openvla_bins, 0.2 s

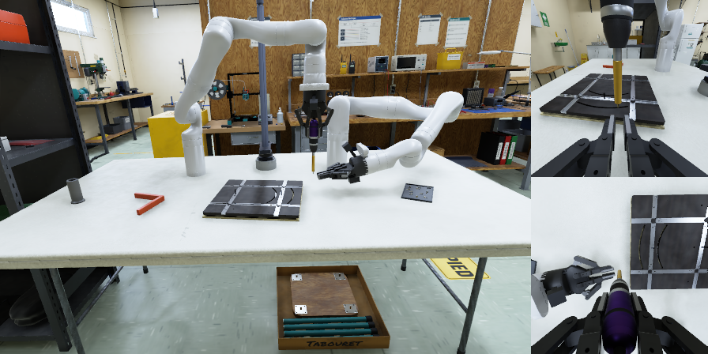R 168 -159 1018, 4 95 32, -98 -2 18, 31. L 215 -8 1071, -96 24 10, 2 -33 94, 11. Camera 430, -4 -94 -33

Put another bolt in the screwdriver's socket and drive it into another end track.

111 131 121 128 128 128 63 147 124 124 135 127 123 42
